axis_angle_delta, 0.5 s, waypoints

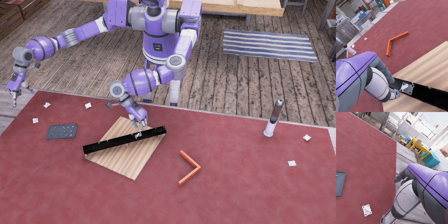R 535 -593 158, 0 0 -100, 97 -26 0, 72, tips 15 -12 123, 15 105 124, 7 43 74, -10 40 66. L 562 21 97, 0 0 -100, -24 -97 0, 9, tips 15 -30 125, 15 -64 126, 7 -44 74, -10 -40 66. Base. Camera 1419 339 1082, -70 -14 -70, -19 98 -1

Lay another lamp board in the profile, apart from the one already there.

right position: 0.0 0.0 -3.7; gripper: 4.8; thumb: 0.0 1.5 0.1; index: 0.0 -2.1 0.2; middle: 0.0 0.0 0.0; ring: 0.0 0.0 0.0
left gripper: 0.9; thumb: -0.1 0.1 0.0; index: 0.0 0.0 0.0; middle: 0.0 0.0 0.0; ring: 0.0 0.0 -0.1
